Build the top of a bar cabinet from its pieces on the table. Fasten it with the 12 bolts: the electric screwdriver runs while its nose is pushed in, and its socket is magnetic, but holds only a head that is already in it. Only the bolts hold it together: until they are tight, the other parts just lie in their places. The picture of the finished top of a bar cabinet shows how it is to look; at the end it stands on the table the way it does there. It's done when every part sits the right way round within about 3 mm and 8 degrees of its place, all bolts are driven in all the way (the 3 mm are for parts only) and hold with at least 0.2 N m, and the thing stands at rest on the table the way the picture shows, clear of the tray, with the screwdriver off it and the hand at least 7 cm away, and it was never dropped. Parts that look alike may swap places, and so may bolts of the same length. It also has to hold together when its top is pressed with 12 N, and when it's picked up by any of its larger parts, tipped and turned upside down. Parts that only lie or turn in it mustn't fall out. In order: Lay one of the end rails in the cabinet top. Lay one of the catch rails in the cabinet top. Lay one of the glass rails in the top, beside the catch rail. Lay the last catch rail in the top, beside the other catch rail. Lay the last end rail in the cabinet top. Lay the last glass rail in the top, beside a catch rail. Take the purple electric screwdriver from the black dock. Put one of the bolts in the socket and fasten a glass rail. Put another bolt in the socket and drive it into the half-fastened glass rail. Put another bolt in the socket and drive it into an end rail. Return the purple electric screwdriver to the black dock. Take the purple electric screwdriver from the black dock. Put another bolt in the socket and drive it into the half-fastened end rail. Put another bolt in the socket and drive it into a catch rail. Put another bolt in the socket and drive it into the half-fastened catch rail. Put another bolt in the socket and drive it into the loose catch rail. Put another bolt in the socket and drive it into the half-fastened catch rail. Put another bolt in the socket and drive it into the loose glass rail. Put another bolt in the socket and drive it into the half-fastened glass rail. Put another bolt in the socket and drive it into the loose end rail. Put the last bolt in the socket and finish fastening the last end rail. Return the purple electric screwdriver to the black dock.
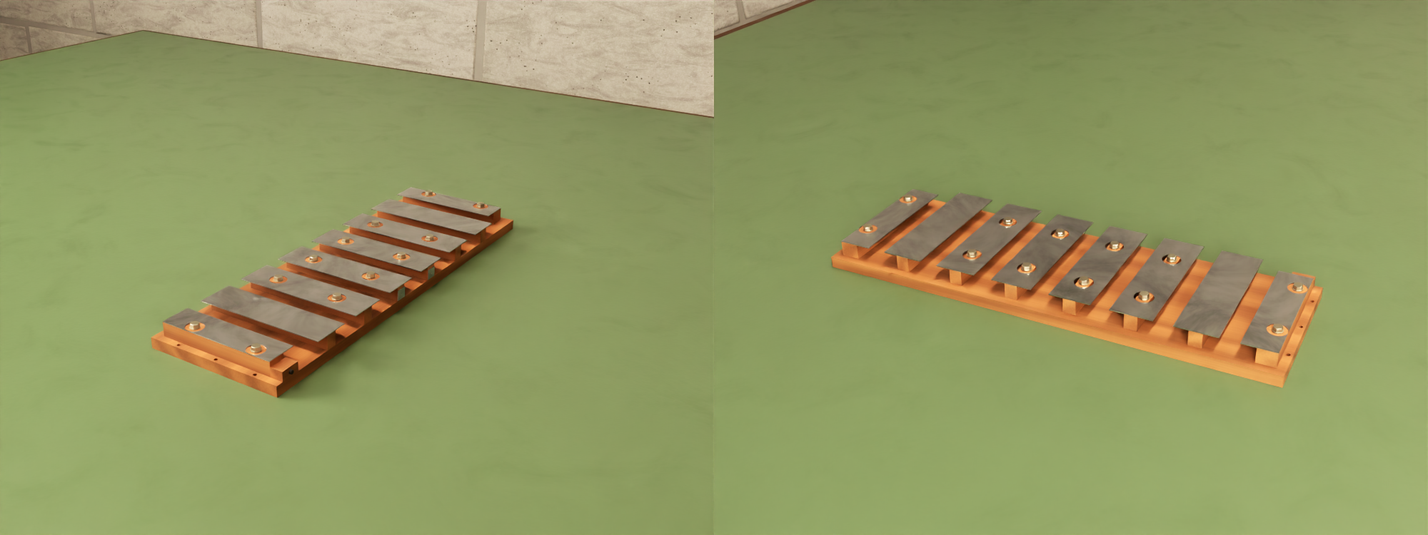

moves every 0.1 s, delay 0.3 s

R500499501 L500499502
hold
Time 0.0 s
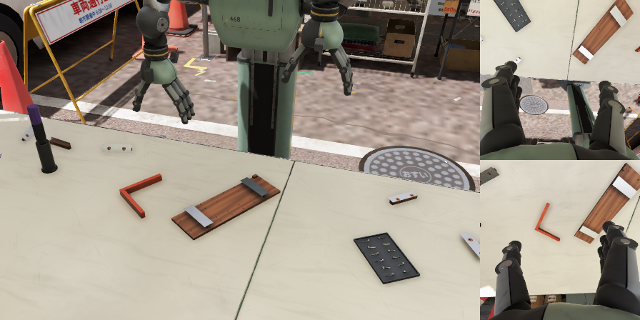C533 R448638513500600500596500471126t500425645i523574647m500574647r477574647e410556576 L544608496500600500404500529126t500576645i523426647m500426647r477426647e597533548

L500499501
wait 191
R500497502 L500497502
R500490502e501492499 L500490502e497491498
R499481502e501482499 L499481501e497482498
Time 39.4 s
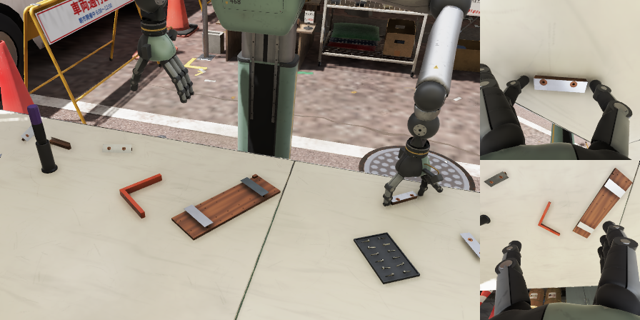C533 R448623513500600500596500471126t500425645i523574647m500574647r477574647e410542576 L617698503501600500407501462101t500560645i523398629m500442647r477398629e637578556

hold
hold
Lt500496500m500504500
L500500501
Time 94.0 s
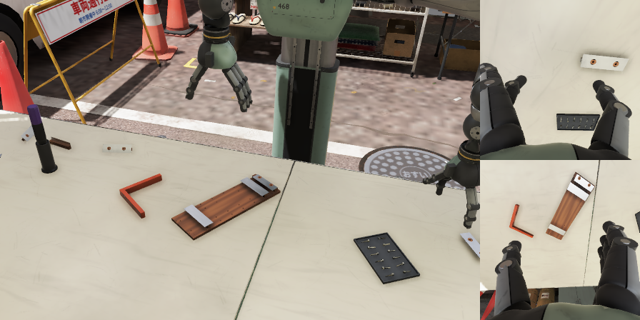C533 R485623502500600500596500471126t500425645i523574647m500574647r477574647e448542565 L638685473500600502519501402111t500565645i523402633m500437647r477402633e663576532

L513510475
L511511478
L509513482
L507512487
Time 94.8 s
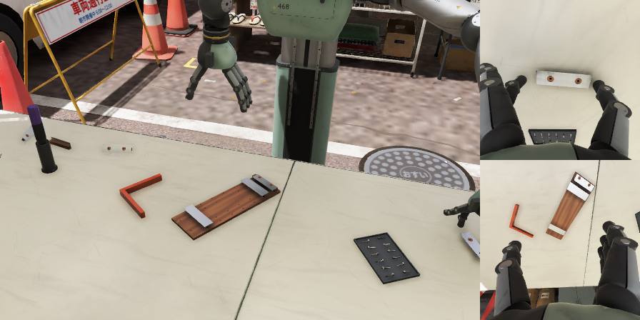C533 R485623502500600500596500471126t500425645i523574647m500574647r477574647e447542565 L647696455499600501518501402111t500565645i523402633m500437647r477402633e644587521

hold
hold
hold
hold
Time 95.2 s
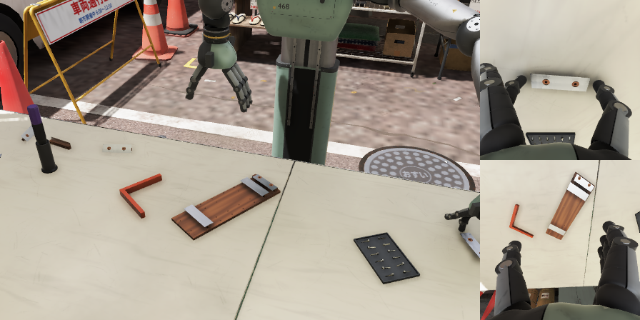C533 R485623502500600500596500471126t500425645i523574647m500574647r477574647e447542565 L647698454500600500518501402111t500565645i523402633m500437647r477402633e643588521

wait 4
L499500502
L499501502
L498502502
L499502502
L499498502
Lt500499500
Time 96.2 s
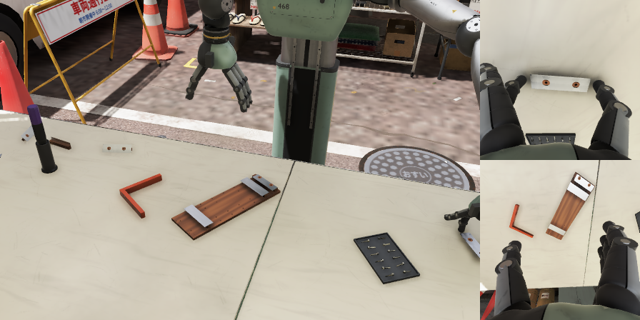C533 R485623502500600500596500471126t500425645i523574647m500574647r477574647e448542565 L647698454500600500518501402111t500565645i523402633m500437647r477402633e643589521

hold
hold
hold
hold
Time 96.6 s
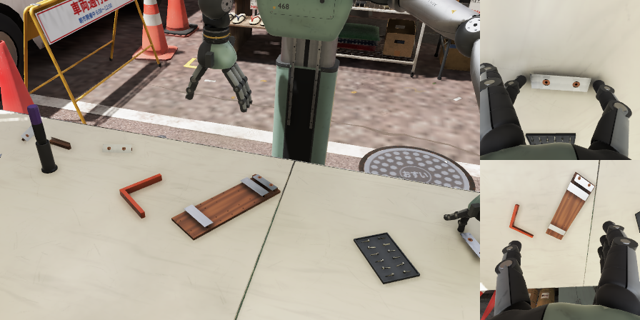C533 R485623502500600500596500471126t500425645i523574647m500574647r477574647e448542565 L647698454500600501518501402111t500565645i523402633m500437647r477402633e643588520

Lt500498500m500502500
L500499502m500501500
L500500502t500496501i500497497m500506501r500497497
Lt500492502i500499499m500512502r500499499
Lt500488502i500503502m500519502r500503502
Lt500488502i500504503m500519502r500504503
Lt500489501i500504503m500516501r500504503
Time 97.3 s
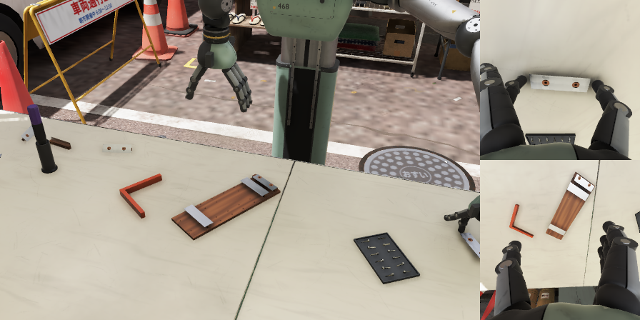C533 R485623502500600500596500471126t500425645i523574647m500574647r477574647e448542565 L647698454500600500518500402108t500563645i523402633m500438647r477402633e643588521

Lt500490500i500502502m500514500r500502502
Li500501501r500501501
Lt500490500m500516500
L499500502t500489500m500517500
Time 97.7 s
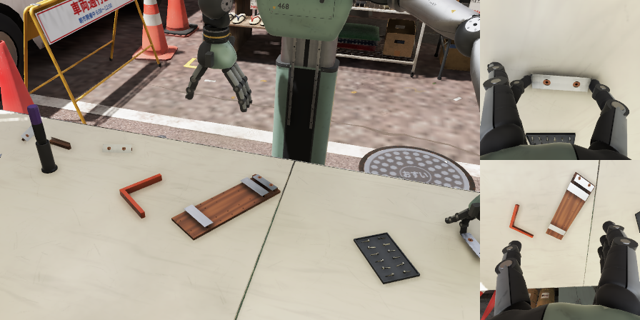C533 R485623502500600500596500471126t500425645i523574647m500574647r477574647e448542564 L647698454499600501518501402093t500557646i523410640m500447648r477410640e643588520

L499497502t500489500i500501501m500518500r500501501
L500493501
L500489501t500489500
L499486502
L500485502
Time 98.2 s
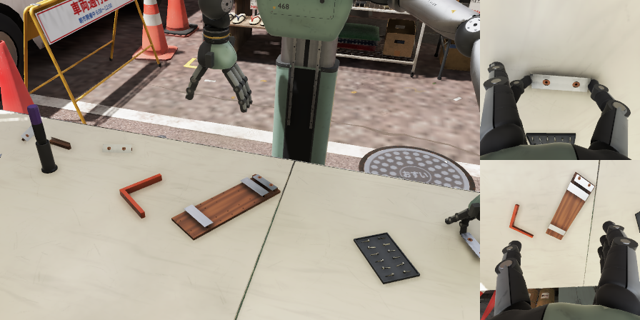C533 R485623502500600500596500471126t500425645i523574647m500574647r477574647e448542565 L647698454500600501518501402092t500556646i523411640m500447648r477411640e643588521

L500487502
L500492502
hold
hold
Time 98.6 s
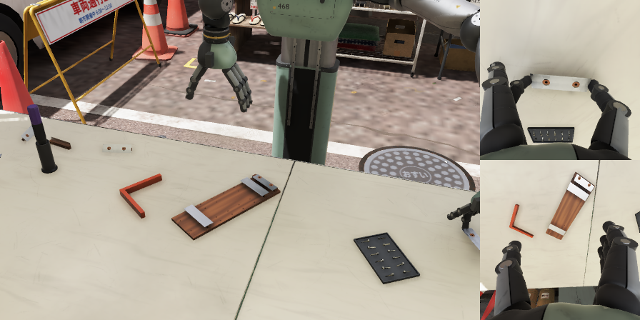C533 R485623502500600500596500471126t500425645i523574647m500574647r477574647e447542565 L647693454500600500518500402091t500555645i523411640m500447648r477411640e646585521

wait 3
Lm500518499
hold
hold
Lm500517500
hold
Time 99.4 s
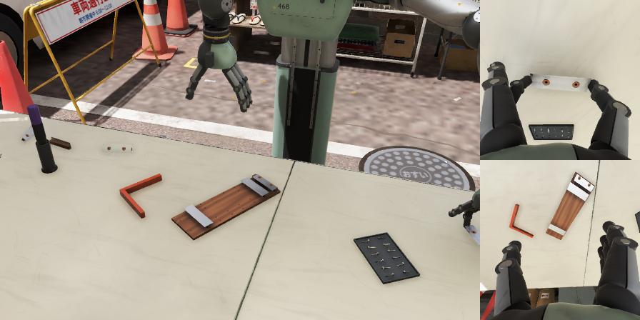C533 R485623502500600500596500471126t500425645i523574647m500574647r477574647e448542565 L647691454500600500518501402091t500556645i523411640m500447647r477411640e646584521

hold
L499497502
hold
L499496501
L499496501
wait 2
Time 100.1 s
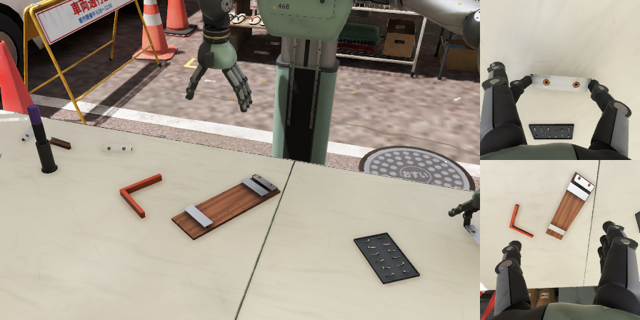C533 R485623502500600500596500471126t500425645i523574647m500574647r477574647e448542565 L647691454500600500518501402091t500556645i523411640m500447647r477411640e646583521

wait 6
B500496500
B500484500
L498497503 B500469501
B500456501
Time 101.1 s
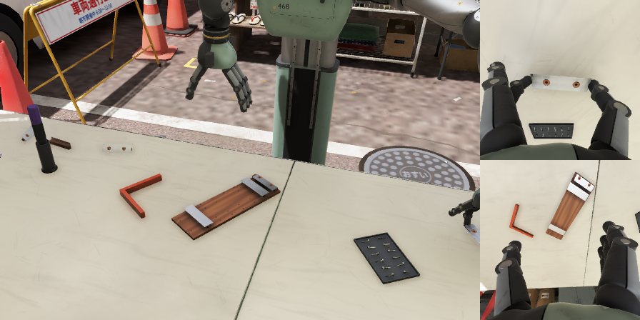C533 R485623502500600500596500471126t500425645i523574647m500574647r477574647e448542565 L647691454500600500518501402091t500556645i523411640m500447647r477411640e646583521

B500449500
B500448500
B500454500
B500465500
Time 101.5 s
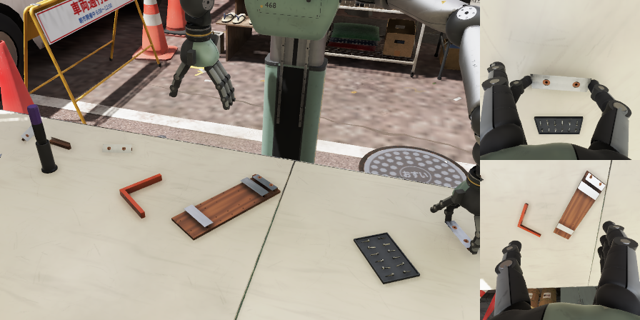C533 R467623507500600500596500471126t500425645i523574647m500574647r477574647e429542570 L630690460500600500518500402091t500556645i523411640m500447647r477411640e630583527

B500481501
hold
hold
hold
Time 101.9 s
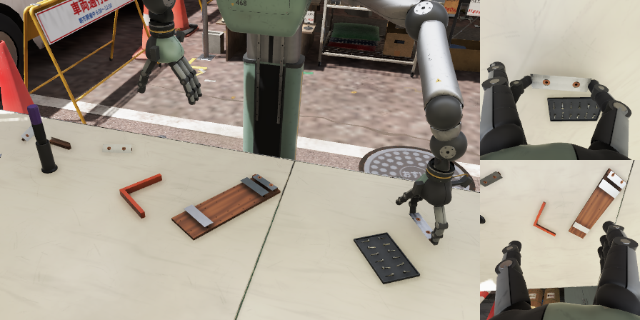C533 R452623512500600500596500471126t500425645i523574647m500574647r477574647e415542574 L614690465500600500518500402091t500556645i523411640m500447647r477411640e614583531

hold
hold
hold
hold
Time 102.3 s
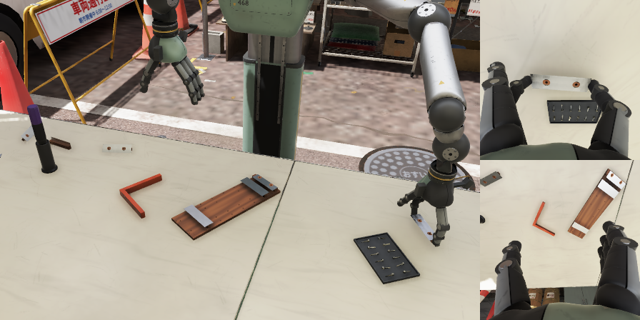C533 R455623511499600500596501471126t500425645i523574647m500574647r477574647e416542574 L617691464499600501518501402091t500556645i523411640m500447647r477411640e615583531

hold
hold
hold
hold
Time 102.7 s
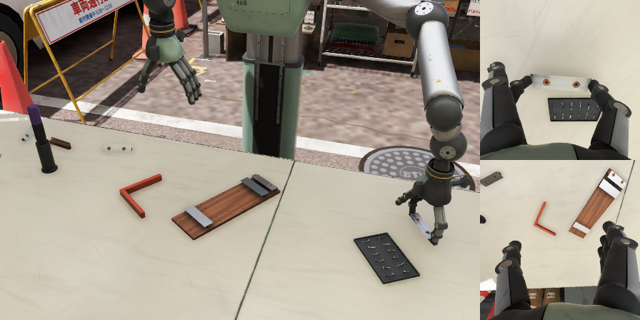C533 R453623511500600500596500471126t500425645i523574647m500574647r477574647e416542574 L615690464500600500518501402091t500556645i523411640m500447647r477411640e615583531

hold
hold
hold
hold
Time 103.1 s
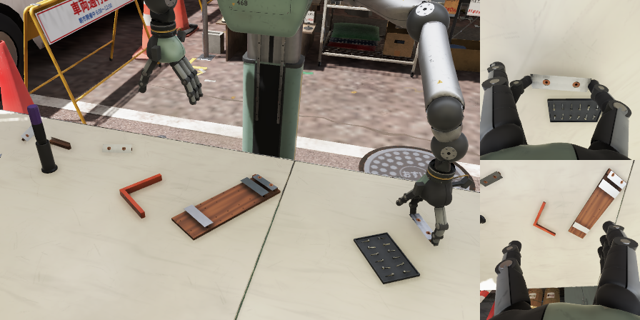C533 R453623511500600500596500471126t500425645i523574647m500574647r477574647e416542574 L616690464500600500518501402091t500556645i523411640m500447647r477411640e615583531

hold
hold
hold
hold
hold
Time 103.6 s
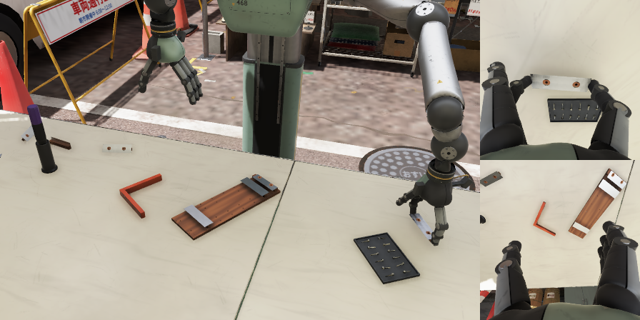C533 R453623511500600500596500471126t500425645i523574647m500574647r477574647e416542574 L616690464500600500518501402091t500556645i523411640m500447647r477411640e615583531

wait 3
L499495502
L499489503
L496484503
L490480504500499500500
L479480507500497500500
L469483510500496500500
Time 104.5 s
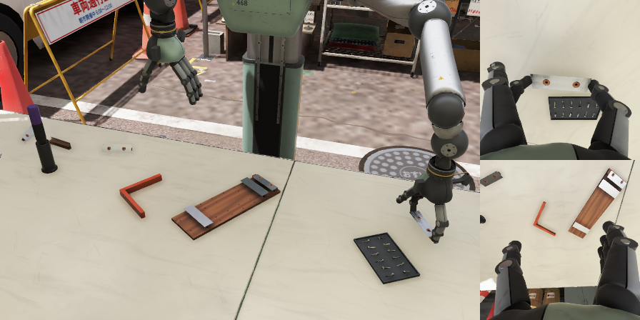C533 R453623511500600500596500471126t500425645i523574647m500574647r477574647e416542574 L615687465500600500518500402091t500556645i523411640m500447647r477411640e617581532

L460489513500495500500
L453496515500494500500
L451500515500494500500
L452500516501494500500
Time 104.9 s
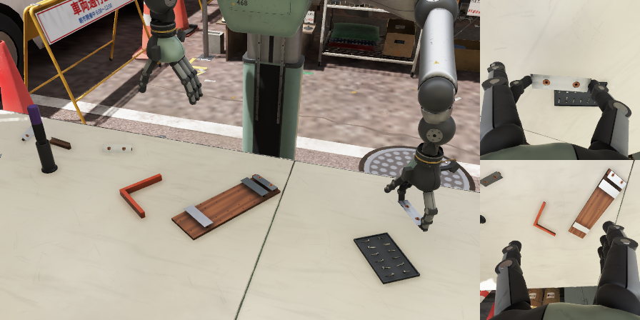C533 R453623511500600500596500471126t500425645i523574647m500574647r477574647e416542574 L603680468500600500524500403091t500556645i523411640m500447647r477411640e620576534

L452499517501494501500
L454499516500494501500e484501492
Re502501498 L453500516500494500500
L451501515500494500500e477503489
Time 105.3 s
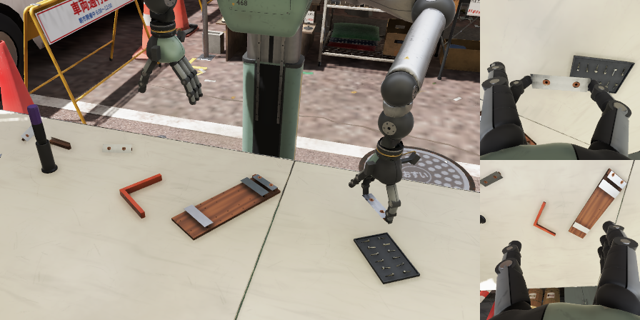C533 R453623511500600500596500471126t500425645i523574647m500574647r477574647e416542574 L584681473500600501532501405091t500556645i523411640m500447647r477411640e617577532

Re503504499 L451501515500494500500
L451496514500494501500e473502490
L451499517500494501500
L452503517501494500500
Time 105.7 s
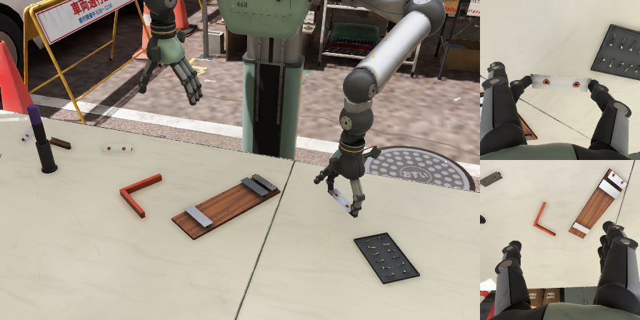C533 R453623511500600500596500471126t500425645i523574647m500574647r477574647e416543574 L560681480500600500542500409091t500556645i523411640m500447647r477411640e608578527

L451501515500494500500
L451499514500494500500
L451499515500494500500
L452500517500494501500
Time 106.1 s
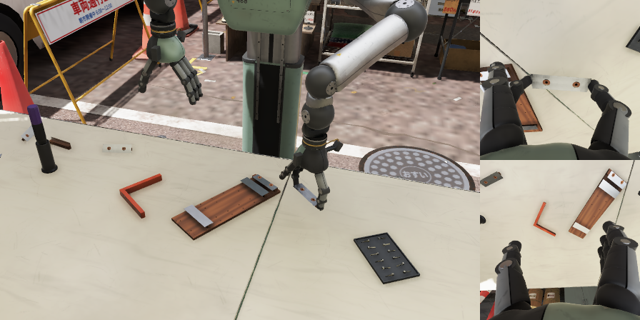C533 R453623511500600500596500471126t500425645i523574647m500574647r477574647e416541574 L538682486499600501550501413091t500556645i523411640m500447647r477411640e595581524

L452501519500494501500e461504497
L453502518500494500500
L455502515499495500500
L459503514500495500500
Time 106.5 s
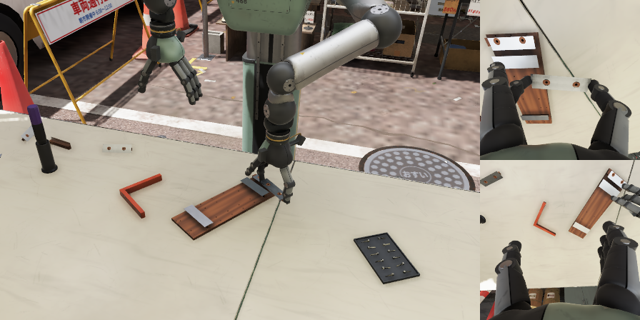C533 R453623511500600500596500471126t500425645i523574647m500574647r477574647e416541574 L519682491499600501557502418091t500556645i523411640m500447647r477411640e584583522

L467506511500496500500
L475510509500497501500
L486514506
L495517503
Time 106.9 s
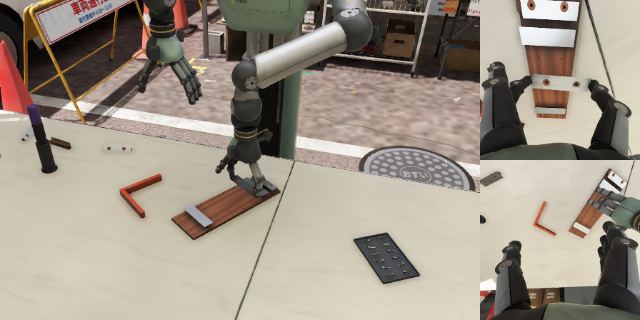C533 R453623512500600500596500471126t500425645i523574647m500574647r477574647e416541574 L498684497499600501564501423091t500556645i523411640m500447647r477411640e563586522

L500516501
L501511501
L501505501499500500500
L501501501
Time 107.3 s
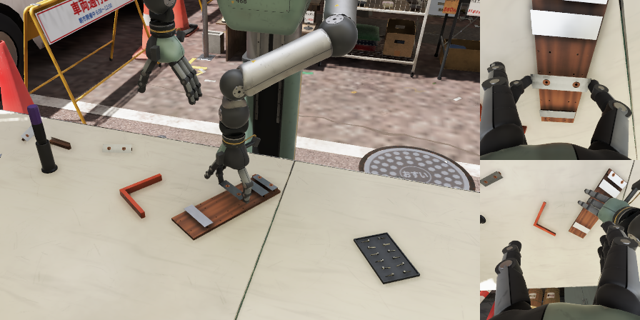C533 R453623512500600500596500471126t500425645i523574647m500574647r477574647e416541574 L494691499499600501565502424091t500556645i523411640m500447647r477411640e559590524

hold
hold
hold
hold
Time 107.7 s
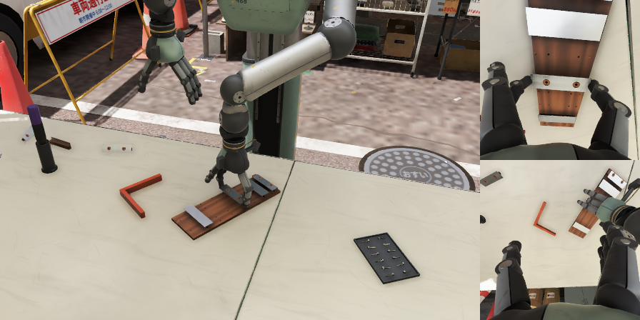C533 R453623512500600500596500471126t500425645i523574647m500574647r477574647e416541574 L495693499499600500565501424091t500556645i523411640m500447647r477411640e558592524

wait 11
L500500501
L500502501501499499500
L500504501
L500504501501500498500
L501504501
L500504501
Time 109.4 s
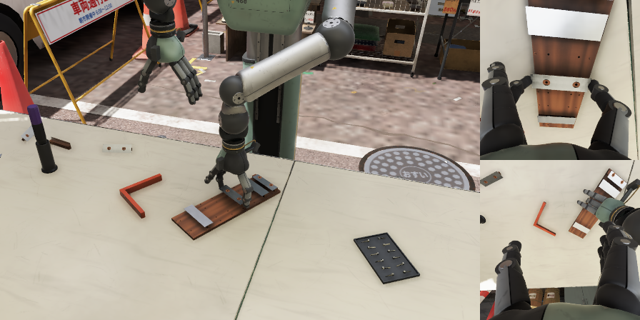C533 R453623512500600500596500471126t500425645i523574647m500574647r477574647e416541574 L494694499499600501566501425091t500556645i523411640m500447647r477411640e557592525

L501503501
L501501501
hold
L500500501
